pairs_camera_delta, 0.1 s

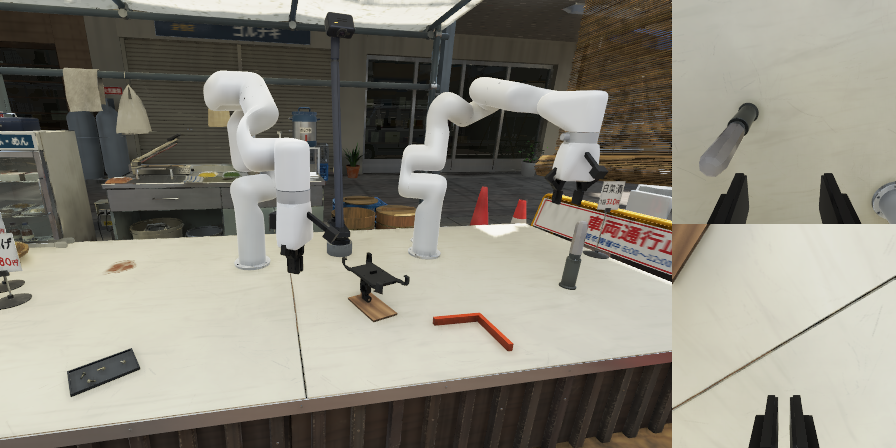R -97 91 796, -1 96 28, -37 26 -89, 8. L 667 -80 961, -3 96 29, -100 -3 0, 50. Camera 491, 2 -96 -29

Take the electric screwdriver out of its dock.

R: position x=-44 y=+11 z=-17 rotation rx=+0.3 ry=+11.9 rz=+3.7 grip=+1 | L: position x=+45 y=+6 z=+9 rotation rx=+0.1 ry=-3.0 rz=-1.5
